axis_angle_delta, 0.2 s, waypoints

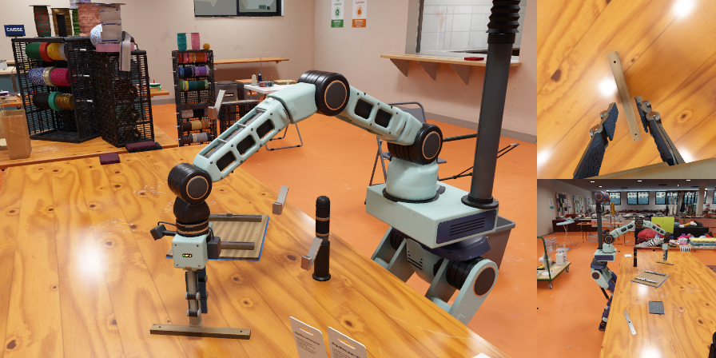R 670 102 57, 0 -1 -100, -52 -85 1, 38. Base. Camera 891 933 620, -40 -86 -31, -90 43 -2

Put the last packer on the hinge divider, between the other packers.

position: 0.1 0.1 -0.5; rotation: 0.61 -0.79 0.05 0.3
